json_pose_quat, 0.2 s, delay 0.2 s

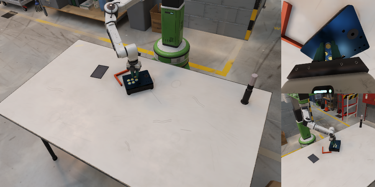R 845 107 836, 1 1 -100, -25 97 1, 23. Base. Camera 1814 793 1897, -57 -39 -73, -48 87 -9
{"arm": {"position": [0.845, 0.107, 0.836], "rotation": [0.006, -0.129, 0.992, 0.005], "gripper": 0.023}, "base": [0.000, 0.000, 0.000]}

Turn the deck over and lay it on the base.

{"arm": {"position": [0.845, 0.108, 0.827], "rotation": [0.007, -0.128, 0.992, 0.005], "gripper": 0.000}}
